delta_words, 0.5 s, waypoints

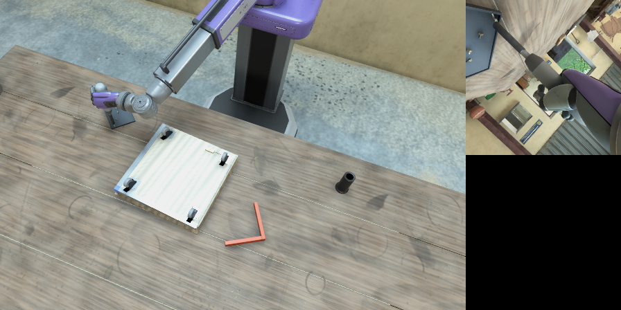R -429 946 866, -49 4 87, -85 20 -49, 0, tips 35 65 102, 19 32 74, 6 29 74, -9 26 69, -20 27 70. Base. Camera 1107, 5 85 53, 100 -5 0

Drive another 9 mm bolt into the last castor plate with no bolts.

R right 1 up 1 near 4 tipnear 1 open 1t499502500i501500499m500500501r500502483l503500480 B500500500
